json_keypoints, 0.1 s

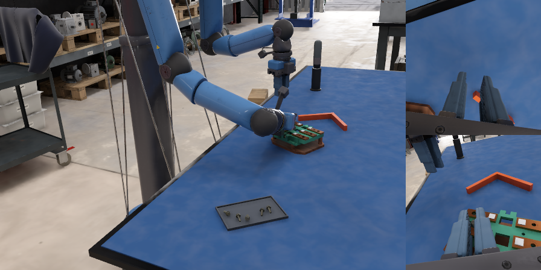R 461 -33 78, -1 96 -29, 100 1 1, 11. L 365 168 97, 0 -1 -100, 44 90 -1, 22. Base. Camera 852 -1228 559, -47 79 -39, 87 49 -6
{"right": {"points": [461.8, -148.2, 112.8, 445.4, -33.5, 77.8, 476.0, -33.2, 78.1]}, "left": {"points": [364.9, 168.6, 217.0, 374.0, 187.0, 96.9, 355.6, 148.9, 97.1]}, "base": [0.0, 0.0, 0.000]}

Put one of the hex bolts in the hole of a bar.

{"right": {"points": [461.0, -148.5, 110.4, 449.7, -33.5, 76.5, 469.9, -33.3, 76.7]}, "left": {"points": [365.0, 168.5, 217.0, 374.1, 186.9, 96.8, 355.7, 148.8, 97.1]}, "base": [0.0, 0.1, 0.000]}
